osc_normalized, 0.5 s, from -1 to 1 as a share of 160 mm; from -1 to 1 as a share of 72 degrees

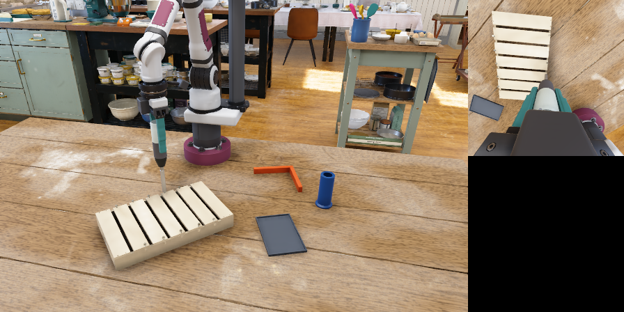R 324 -28 953, 0 0 -100, -73 -69 0, 35. Camera 1113 360 1376, -86 -20 -47, -23 97 0

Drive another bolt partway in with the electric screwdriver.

[0.081, -0.093, -0.001, 0.068, 0.056, 0.000, 0.97]
